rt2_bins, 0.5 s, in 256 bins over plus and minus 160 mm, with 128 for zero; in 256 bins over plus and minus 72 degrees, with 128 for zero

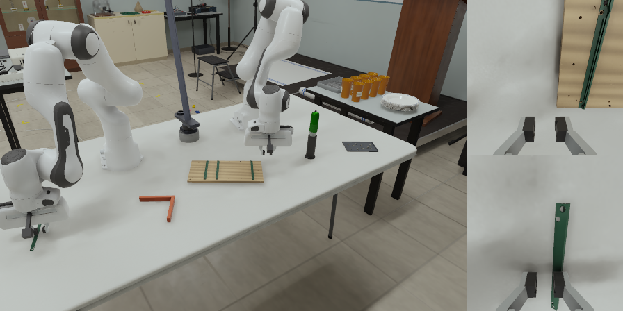R 363 -734 18, 0 -1 -100, -30 -95 1, 18. L 440 152 77, 0 -1 -100, -55 -83 0, 22. Camera 1429 -676 786, -73 48 -49, 55 83 0

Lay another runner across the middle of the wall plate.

0 126 120 126 128 128 128 199 128 128 128 128 128 128 186
